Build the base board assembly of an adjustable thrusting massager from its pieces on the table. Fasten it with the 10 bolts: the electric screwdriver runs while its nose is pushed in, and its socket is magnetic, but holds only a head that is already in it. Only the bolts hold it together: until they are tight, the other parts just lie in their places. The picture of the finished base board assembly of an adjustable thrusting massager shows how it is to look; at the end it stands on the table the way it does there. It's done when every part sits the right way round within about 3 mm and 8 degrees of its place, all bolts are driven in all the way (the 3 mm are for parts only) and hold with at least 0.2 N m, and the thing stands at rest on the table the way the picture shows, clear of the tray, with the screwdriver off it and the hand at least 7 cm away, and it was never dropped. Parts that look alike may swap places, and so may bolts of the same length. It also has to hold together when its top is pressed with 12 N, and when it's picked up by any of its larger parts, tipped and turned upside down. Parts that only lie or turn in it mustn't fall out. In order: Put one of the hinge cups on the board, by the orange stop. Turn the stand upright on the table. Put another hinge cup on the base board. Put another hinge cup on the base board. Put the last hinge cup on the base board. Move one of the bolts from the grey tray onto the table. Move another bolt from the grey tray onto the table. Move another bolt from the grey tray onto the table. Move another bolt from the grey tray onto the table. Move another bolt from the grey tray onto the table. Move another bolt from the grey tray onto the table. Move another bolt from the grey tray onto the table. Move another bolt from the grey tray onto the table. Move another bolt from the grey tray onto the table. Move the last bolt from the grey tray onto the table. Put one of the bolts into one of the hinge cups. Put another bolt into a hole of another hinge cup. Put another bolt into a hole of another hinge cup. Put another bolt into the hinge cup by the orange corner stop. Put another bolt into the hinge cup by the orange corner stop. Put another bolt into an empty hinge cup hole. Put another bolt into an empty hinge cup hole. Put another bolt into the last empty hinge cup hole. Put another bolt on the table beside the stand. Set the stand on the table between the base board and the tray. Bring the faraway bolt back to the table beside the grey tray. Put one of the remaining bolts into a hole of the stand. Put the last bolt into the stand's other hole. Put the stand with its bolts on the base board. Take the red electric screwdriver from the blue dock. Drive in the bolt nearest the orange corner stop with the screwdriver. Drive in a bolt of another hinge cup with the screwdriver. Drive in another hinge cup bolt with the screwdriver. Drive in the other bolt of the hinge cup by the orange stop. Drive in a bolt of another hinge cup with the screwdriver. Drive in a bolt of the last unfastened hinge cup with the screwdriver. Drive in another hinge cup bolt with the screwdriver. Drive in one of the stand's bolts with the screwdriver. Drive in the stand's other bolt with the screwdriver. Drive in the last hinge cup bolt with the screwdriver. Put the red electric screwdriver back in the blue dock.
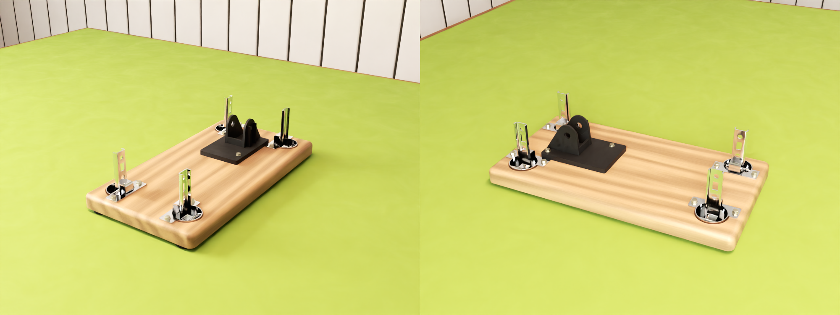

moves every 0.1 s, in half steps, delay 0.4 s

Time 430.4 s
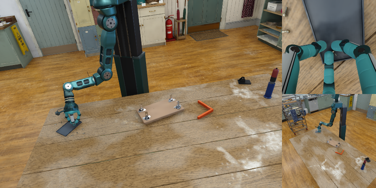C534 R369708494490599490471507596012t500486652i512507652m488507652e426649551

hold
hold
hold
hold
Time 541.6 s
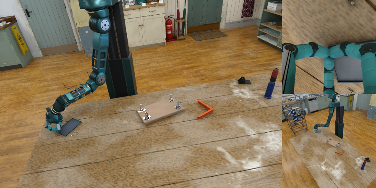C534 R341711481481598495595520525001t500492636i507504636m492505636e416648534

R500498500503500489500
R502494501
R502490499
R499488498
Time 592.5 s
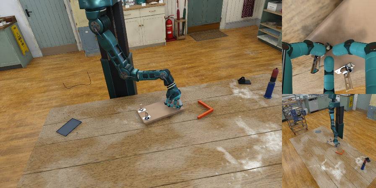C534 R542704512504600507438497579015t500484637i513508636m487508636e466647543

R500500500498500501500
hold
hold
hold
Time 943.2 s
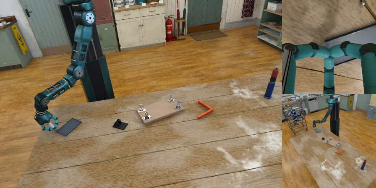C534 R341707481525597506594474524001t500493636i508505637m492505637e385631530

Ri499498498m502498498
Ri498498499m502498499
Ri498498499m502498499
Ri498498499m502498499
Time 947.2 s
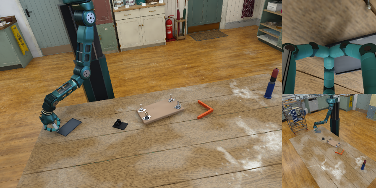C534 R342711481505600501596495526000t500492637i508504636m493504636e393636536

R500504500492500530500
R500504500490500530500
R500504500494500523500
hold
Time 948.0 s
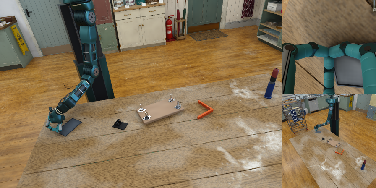C534 R341711481465593491590536524000t500491637i507504636m493504636e405640546

R498504501508500470500
R498504501508500472500
R500504500508500472500
R500504500506500473500
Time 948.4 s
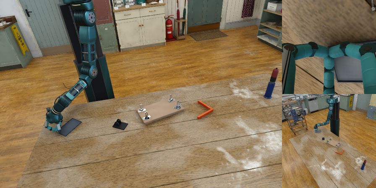C534 R341711481480598495595521525000t500491636i507504636m493504636e402640544

R500500500504500480500
R501498502
R502494501
R502490501
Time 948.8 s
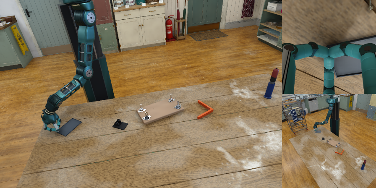C534 R342711481500600500597500525000t500492636i507504636m493504636e396637538

R499488498
R498490494
R494492487
R492494481
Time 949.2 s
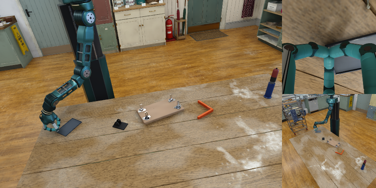C534 R342710481507600501596493525000t500492636i507504636m493504636e394636537

R495496485
hold
hold
hold
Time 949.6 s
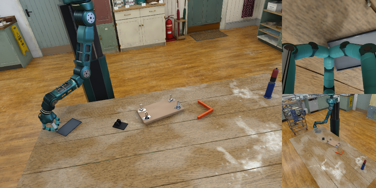C534 R341708480507600501597493525000t500492636i507504636m493504636e393635536

hold
hold
hold
hold
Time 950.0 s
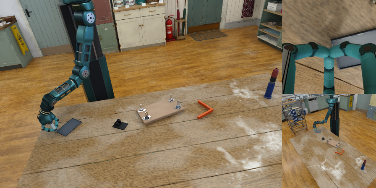C534 R341708478507600501596493525000t500492636i507504636m493504636e392635534

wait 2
R500498500i496498497
R500494500t500503499i497498498m503498498
R504484501500498500500t500502499
R515472502500496500500
R534466502498494501500
R556470504496490501500i498499498m502499498
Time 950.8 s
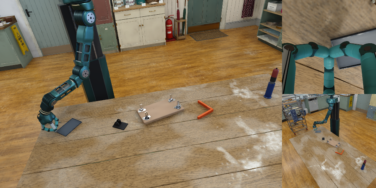C534 R341708478507600501596493525000t500492636i507504636m493504636e392635534

R569476506496486501500
R577482506496486501500
R581484507494484502500m502499499
R580486507494484502500
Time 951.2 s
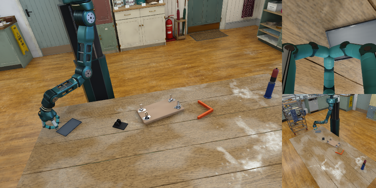C534 R346702478506600500596494529000t500492636i507504636m493504636e395636537

R580488507496484501500
R580490509496484501500i498499499
R580494509494484502500
R580496507494486502500
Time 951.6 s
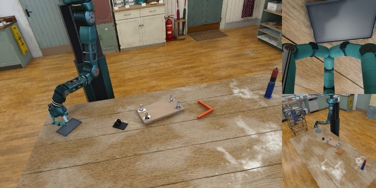C534 R363697480504600497592497540000t500492636i508504636m493504636e405640547

R579496505496486501500
R581496507496484501500
R580496509496484501500
R580496507494484502500
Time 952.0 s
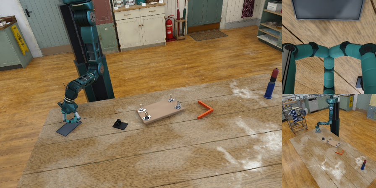C534 R381695481502600494586501551000t500492636i507504636m493504636e411642557

R581498505494484502500
R583500506496484501500
R583500504497484503500
R581502507497484503500
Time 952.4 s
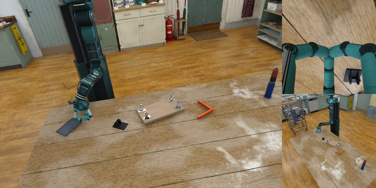C534 R398694483501600491580505560000t500492636i507504636m493504636e413642564

R580502507496486501500
R580504507496486501500
R580506507497484503500
R581506505497484503500
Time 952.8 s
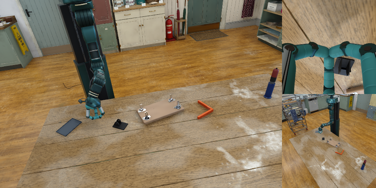C534 R416694484499599487572510569000t500492636i507504636m493504636e412642567

R581508505497484503500
R579512505497486503500
R575514506497486503500
R569516506497486503500
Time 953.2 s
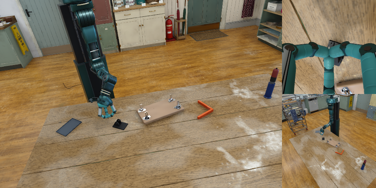C534 R434695486498599484563514576000t500492636i507504636m493504636e412642566

R556520506497490503500
R537524505498494501500
R520528502500496500500
R507530502
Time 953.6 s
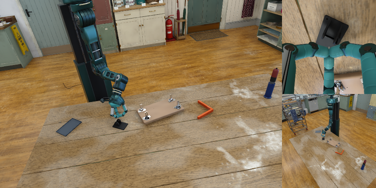C534 R451698487497598481554518582000t500492636i507504636m493504636e416642561

R502528501
R498522501
R498514501
Ri498500499
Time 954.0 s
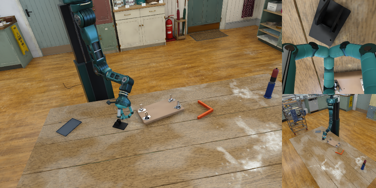C534 R458703487496598480550520584000t500492636i507504636m493504636e420642558

hold
R500500500m503499498
hold
hold
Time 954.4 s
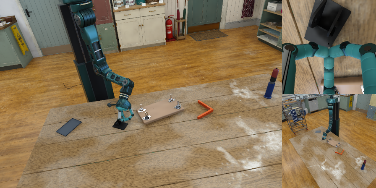C534 R458708488496598480550519584000t500492636i507504636m493504636e420642557

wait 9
Rm503499498
Rm503499498
Rm503499498
Ri498499499m502499499
R497504497
R494506495
R494506495
R497506497
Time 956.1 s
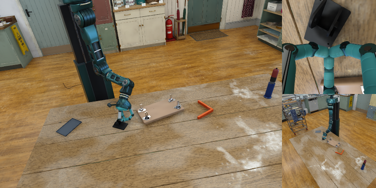C534 R458708488496598480550519585000t500492636i507504636m493504636e420642557

R499506498
R502504499
R502504499
hold
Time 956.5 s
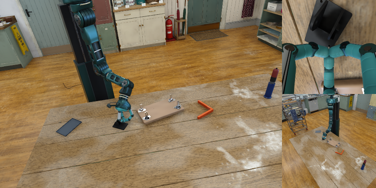C534 R457709487496598480550519585000t500492636i507504636m493504636e420642557

R500502500
hold
R502502499
hold
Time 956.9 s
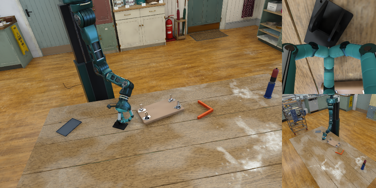C534 R457710487496598480550519585000t500492636i507504636m493504636e420642557

R500502500
hold
hold
hold
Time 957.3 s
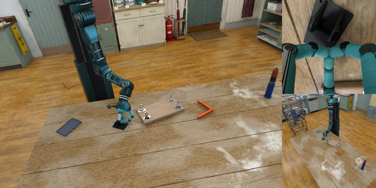C534 R457710487496598480550519585000t500492636i507504636m493504636e421642557

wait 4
R499500498506500498500
R499500498514500498500
R501500496518500497500
R499500496518500497500
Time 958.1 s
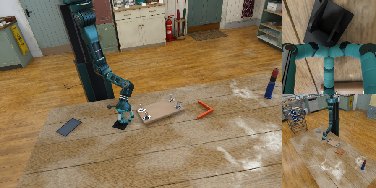C534 R457710487496598480550519585000t500492636i507504636m493504636e421642557

R499500498518500497500
R499500498518500497500
R499500498512500498500
R499500498
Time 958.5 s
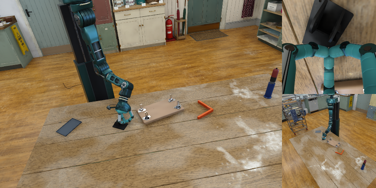C534 R457711486498599488550512586000t500492636i507504636m493504636e422642555

hold
R500502500
hold
R500502500
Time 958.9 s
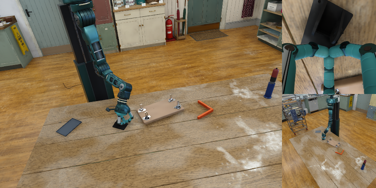C534 R457711486500600500550500587000t500492636i507504636m493504636e424641551

Rt500501499i499500499m501499499
Rt500499500i501500500m499500500
hold
Rt500497500i503502500m497502500
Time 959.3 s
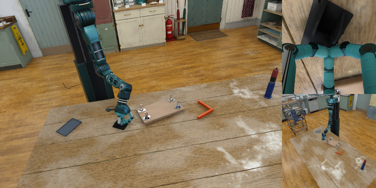C534 R457711486500600500550500587000t500492636i507504636m493504636e424641551

Rt500497500i502501500
Ri502501500
hold
Rt500499500i501501500
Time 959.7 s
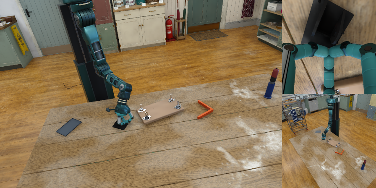C534 R457711486500600500550500587002t500491636i508505636m492505636e424641551

Rt500498500i502501500m498501500
R500498500t500499500i501501500m499501500
R500496500494500500500t500497500i503502500m497502500
R501496502486500502500
R501496504480500504500
R501496502480500504500
R500494500
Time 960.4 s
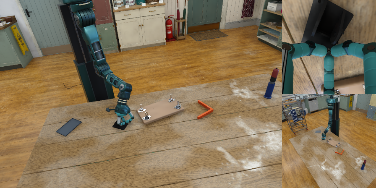C534 R457711486500600500550500586010t500487637i511506636m489507636e424641551

R500492500504500499500
R500492500512500498500
R499492498514500498500
R499492498514500498500
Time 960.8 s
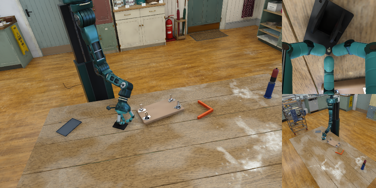C534 R457710486498599487550512586015t500484637i514508636m487508636e422642555

R499490498514500498500
R500492500510500497500
hold
hold
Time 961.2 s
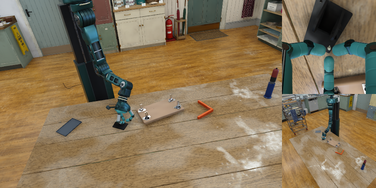C534 R457708486499600493550507586015t500484637i514508636m486508636e422641554

hold
hold
hold
hold
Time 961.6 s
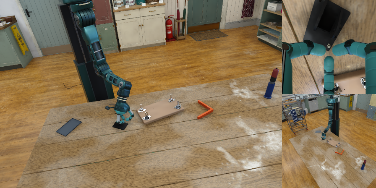C534 R457707486500600500550500586015t500484637i514508636m486508636e423641552

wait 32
R499494498
R498484499
R494476502501502502500
R487474504502504501500
R470472505502510501500
R452474506501518502500
R436480509501526504500
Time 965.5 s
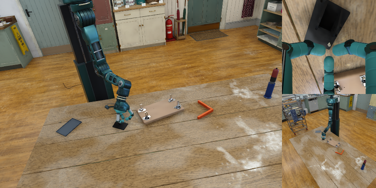C534 R457705486500600500550500586015t500484637i514508636m486508636e423641552

R424484511502530506500
R411486510502534506500
R403488511502536506500
R402492513502536508500
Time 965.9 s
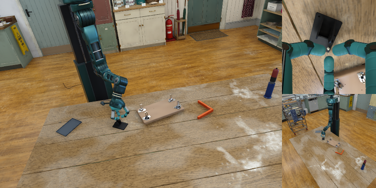C534 R449699487499600500559500581015t500484637i514508636m486508636e421642554

R399494518500538508500
R396496517500538508500
R394500515501538510500
R396500515499538511500
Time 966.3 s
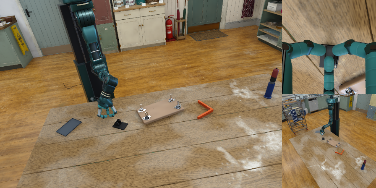C534 R429696490496600503578501563015t500484637i514508636m486508636e416642558

R400500514499538511500
R399502512498538509500
R399504512498538509500
R399508512499538511500
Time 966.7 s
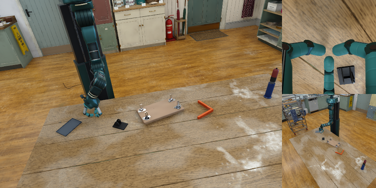C534 R406695494492600505592506538015t500484637i514508636m486508636e414642562

R398510510497538511500
R398512510497538511500
R398514510497536511500
R399516512497536511500
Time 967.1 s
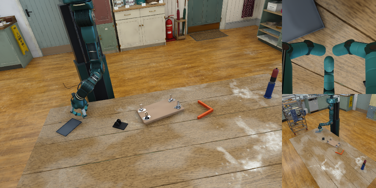C534 R384696497488599507599511510015t500484637i514508636m486508636e413642561

R399518512495536512500
R407524509495534512500
R417530508497530509500
R445530504498520507500
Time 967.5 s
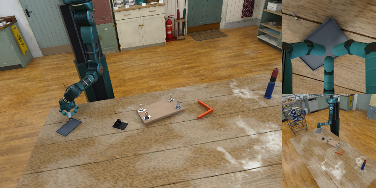C534 R361699500484598509597518481015t500484637i514508636m486508636e411642555

R471528502499510504500
R490520501499504502500
R498510499
hold
